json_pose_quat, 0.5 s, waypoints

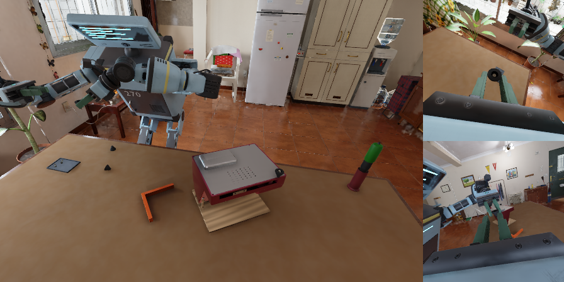R 552 -138 372, 0 99 10, 100 0 -1, 18. L 546 16 341, 25 -78 -57, -95 -31 0, 28. Base. Camera 1137 600 649, -82 -15 -55, -20 98 3
{"right": {"position": [0.552, -0.138, 0.372], "rotation": [0.528, -0.476, -0.472, -0.522], "gripper": 0.018}, "left": {"position": [0.546, 0.016, 0.341], "rotation": [0.273, 0.718, -0.520, 0.373], "gripper": 0.028}, "base": [0.000, 0.000, 0.000]}

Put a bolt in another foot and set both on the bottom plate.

{"right": {"position": [0.552, -0.137, 0.372]}, "left": {"position": [0.511, 0.195, 0.328], "rotation": [0.234, 0.766, -0.455, 0.390], "gripper": 0.000}}
